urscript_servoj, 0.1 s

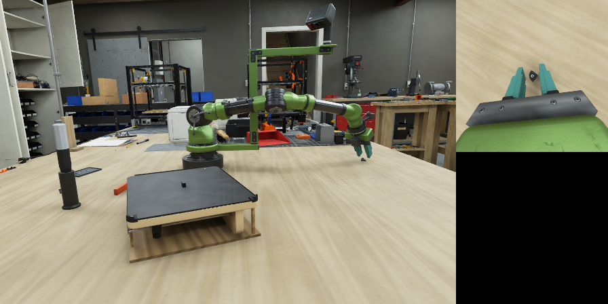R joints -64 78 63 50 -60 55 133, -37 676 34, -37 42 -83, 75 66 0, 31. Camera 1141 149 301, -98 -4 -20, -3 100 -3
servoj([-1.1133, 1.3674, 1.0995, 0.8655, -1.0529, 0.9664, 2.3297])
rq_move(172)

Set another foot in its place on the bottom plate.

servoj([-1.1154, 1.3817, 1.1102, 0.8555, -1.0690, 0.9685, 2.3279])
rq_move(179)
